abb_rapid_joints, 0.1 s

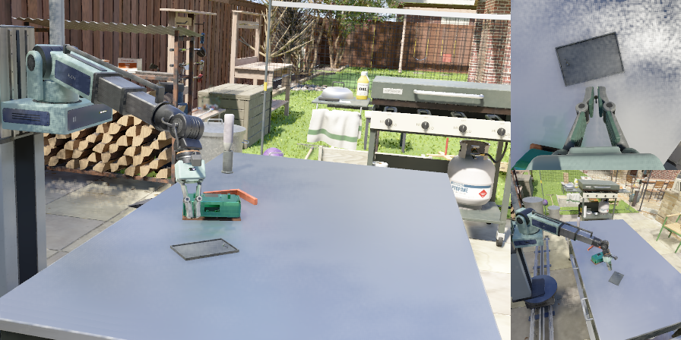R joints 32 80 120 120 -12 -59 -149, 684 -441 78, 22 -35 -91, -85 -52 -1, 6. Torso joints 675. Base. Camera 1143 -1907 555, -20 95 -23, 98 21 5
MoveAbsJ [31.7,80.1,120.3,120.3,-12.4,-59.3,-148.7], vmax, fine, tool0;
g_MoveTo 6.1;
Set_torso [675.0];
Set_base [0.0,0.0,0.0];

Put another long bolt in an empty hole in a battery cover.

MoveAbsJ [25.2,76.9,77.9,77.9,-31.8,-47.6,-127.9], vmax, fine, tool0;
g_MoveTo 0.0;
